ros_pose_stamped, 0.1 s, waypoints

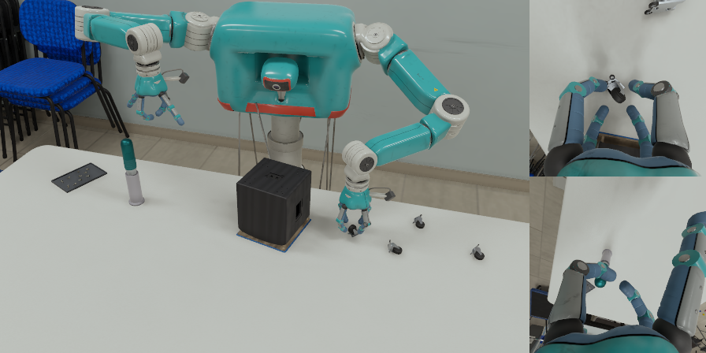R 403 -294 1060, 1 0 -100, 91 -42 1, 11, tips 0 -12 111, 97 0 108, 0 13 111, -96 0 108. L 435 255 796, 0 0 -100, 72 70 0, 44, tips 0 29 123, 28 0 123, 0 -28 123, -28 0 123. Base. Camera 1586 237 1693, -82 -16 -55, -19 98 -1
right_pose: {position: {x: 0.4035, y: -0.2938, z: 1.0603}, orientation: {x: 0.842, y: 0.540, z: 0.004, w: 0.001}}
right_gripper: {position: 0.0110}
right_thumb: {thumb_x: 0.0000, thumb_y: -0.0118, thumb_z: 0.1109}
right_index: {index_x: 0.0967, index_y: 0.0000, index_z: 0.1081}
right_middle: {middle_x: 0.0000, middle_y: 0.0126, middle_z: 0.1112}
right_ring: {ring_x: -0.0964, ring_y: 0.0000, ring_z: 0.1083}
left_pose: {position: {x: 0.4353, y: 0.2553, z: 0.7961}, orientation: {x: -0.389, y: -0.921, z: -0.002, w: 0.002}}
left_gripper: {position: 0.0440}
left_thumb: {thumb_x: 0.0000, thumb_y: 0.0290, thumb_z: 0.1232}
left_index: {index_x: 0.0284, index_y: 0.0000, index_z: 0.1231}
left_middle: {middle_x: 0.0000, middle_y: -0.0284, middle_z: 0.1231}
left_ring: {ring_x: -0.0281, ring_y: 0.0000, ring_z: 0.1233}
base: {forward: 0.0000, left: 0.0000, turn_left: 0.000}

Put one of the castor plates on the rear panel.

right_pose: {position: {x: 0.4035, y: -0.2928, z: 1.0602}, orientation: {x: 0.844, y: 0.536, z: 0.004, w: 0.001}}
right_gripper: {position: 0.0112}
right_thumb: {thumb_x: 0.0000, thumb_y: -0.0120, thumb_z: 0.1110}
right_index: {index_x: 0.0965, index_y: 0.0000, index_z: 0.1079}
right_middle: {middle_x: 0.0000, middle_y: 0.0127, middle_z: 0.1109}
right_ring: {ring_x: -0.0966, ring_y: 0.0000, ring_z: 0.1088}
left_pose: {position: {x: 0.4350, y: 0.2551, z: 0.7863}, orientation: {x: -0.387, y: -0.922, z: -0.002, w: 0.001}}
left_thumb: {thumb_x: 0.0000, thumb_y: 0.0291, thumb_z: 0.1232}
left_index: {index_x: 0.0283, index_y: 0.0000, index_z: 0.1235}
left_middle: {middle_x: 0.0000, middle_y: -0.0284, middle_z: 0.1236}
left_ring: {ring_x: -0.0284, ring_y: 0.0000, ring_z: 0.1234}
base: {forward: 0.0001, left: 0.0000, turn_left: 0.000}
